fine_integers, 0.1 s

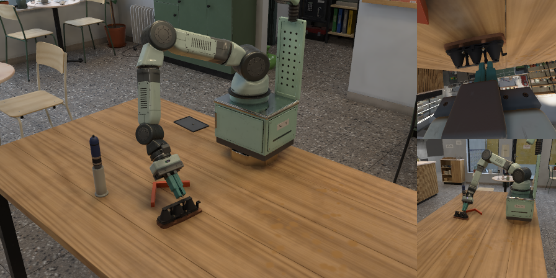R 471 67 75, 11 73 -67, -99 16 0, 6. Camera 1294 986 883, -65 -62 -45, -69 73 -1
47099,6722,7472,-15673,18429,6983,595

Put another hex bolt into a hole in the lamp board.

47091,6793,7222,-15674,18428,6983,0
